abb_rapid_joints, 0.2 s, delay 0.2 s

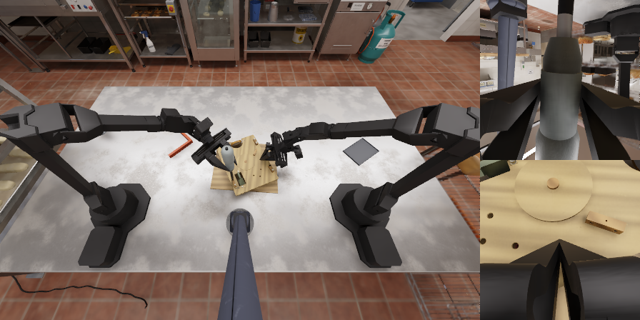R joints 51 9 123 50 30 -82, 260 -99 809, -3 58 -82, 100 5 0, 0. L joints 53 13 111 85 77 54, 150 29 957, -68 -70 -20, 71 -70 6, 29. Head 0 60. Camera -93 0 1412, 50 0 -87, 0 -100 0
T_ROB_R: MoveAbsJ [50.9,8.5,123.4,50.0,30.1,-81.9], vmax, fine, tool0;
T_ROB_R: g_MoveTo 0.0;
T_ROB_L: MoveAbsJ [52.5,13.3,110.8,85.0,76.6,54.0], vmax, fine, tool0;
T_ROB_L: g_MoveTo 29.4;
Set_head [0.0,59.9];

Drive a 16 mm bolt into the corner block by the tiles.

T_ROB_L: MoveAbsJ [52.6,13.7,111.2,85.2,76.5,53.0], vmax, fine, tool0;
T_ROB_L: g_MoveTo 19.4;
